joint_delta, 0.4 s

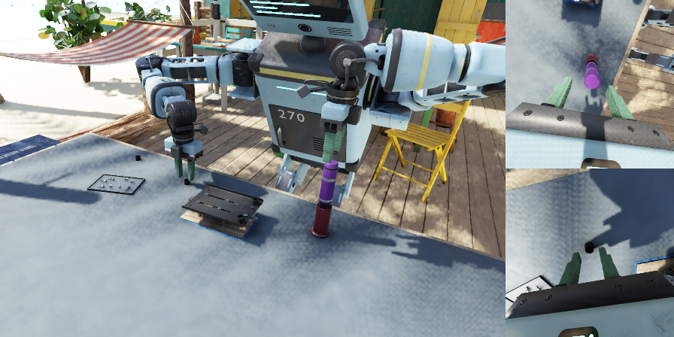R joints 114 69 -98 132 78 -80 61, 379 -294 36, 1 0 -100, -5 100 0, 34. L joints 151 43 -100 123 114 -88 -12, 396 164 244, 1 0 -100, -100 0 -1, 64. Torso joints 352. Base. Camera 1109 324 566, -78 -40 -47, -47 88 4

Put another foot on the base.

R496501498501495503502503
